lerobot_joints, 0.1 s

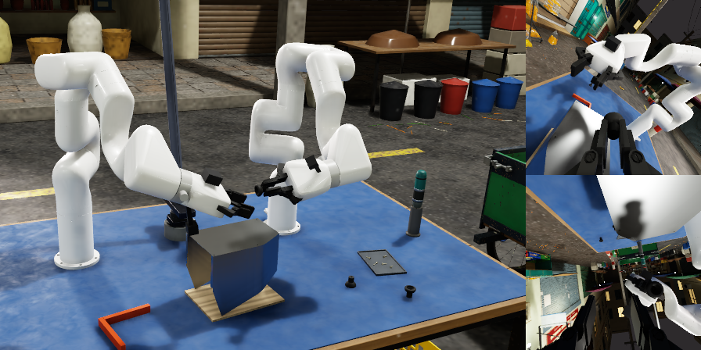R joints 62 2 -49 122 78 68 -108, 504 -26 307, 0 92 -40, -98 7 16, 46. L joints 36 -10 -35 142 82 81 -93, 427 97 307, 0 -99 -10, -76 -7 65, 14. Camera 1766 -600 882, -84 42 -34, 43 90 5
{"right_j1.pos": 61.9, "right_j2.pos": 2.1, "right_j3.pos": -48.9, "right_j4.pos": 121.7, "right_j5.pos": 77.8, "right_j6.pos": 68.1, "right_j7.pos": -107.5, "right_grip.pos": 51, "left_j1.pos": 35.8, "left_j2.pos": -9.9, "left_j3.pos": -35.3, "left_j4.pos": 142.0, "left_j5.pos": 82.2, "left_j6.pos": 81.4, "left_j7.pos": -92.8, "left_grip.pos": 16}

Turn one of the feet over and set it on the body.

{"right_j1.pos": 61.1, "right_j2.pos": 0.4, "right_j3.pos": -48.8, "right_j4.pos": 125.7, "right_j5.pos": 82.7, "right_j6.pos": 70.4, "right_j7.pos": -103.7, "right_grip.pos": 51, "left_j1.pos": 38.0, "left_j2.pos": -10.6, "left_j3.pos": -33.1, "left_j4.pos": 145.1, "left_j5.pos": 89.3, "left_j6.pos": 81.6, "left_j7.pos": -91.9, "left_grip.pos": 0}
